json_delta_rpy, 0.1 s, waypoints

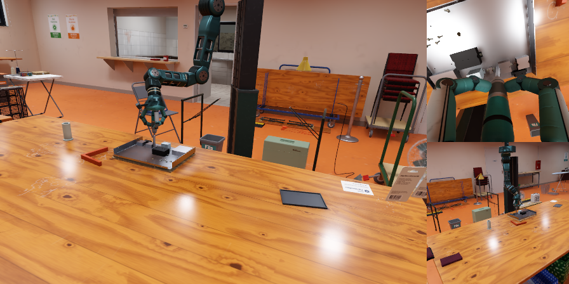R 356 230 118, 4 -4 -100, 27 -96 5, 24, tips 0 -21 134, 18 10 134, -17 10 134. Base. Camera 231 1474 494, -12 -93 -34, -99 11 5

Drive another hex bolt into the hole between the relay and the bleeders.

{"arm": {"position": {"x": -0.8, "y": -0.7, "z": 1.9}, "rotation": {"roll": 0.3, "pitch": 0.7, "yaw": 0.0}, "grip": 0.06, "thumb": {"thumb_x": 1.0, "thumb_y": 14.0, "thumb_z": -10.8}, "index": {"index_x": -13.7, "index_y": -16.8, "index_z": -14.7}, "middle": {"middle_x": 7.5, "middle_y": -3.3, "middle_z": -3.6}}, "base": {"forward": -0.1, "left": 0.0, "turn_left": 0.1}}
